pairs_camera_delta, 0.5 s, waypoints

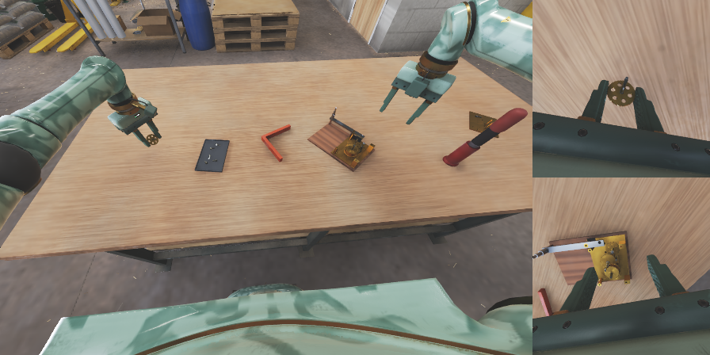R 387 -190 524, 0 51 86, 74 58 -34, 70. L -392 -132 608, 0 54 84, -53 72 -45, 36. Base. Camera 510, 0 -54 -84

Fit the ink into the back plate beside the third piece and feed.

R: position x=+1 y=+0 z=+0 rotation rx=+0.0 ry=-0.1 rz=+0.0 | L: position x=+0 y=+0 z=+0 rotation rx=+0.0 ry=-0.1 rz=+0.0 grip=-10 | base forward=+22 left=-127 turn_left=+0.0
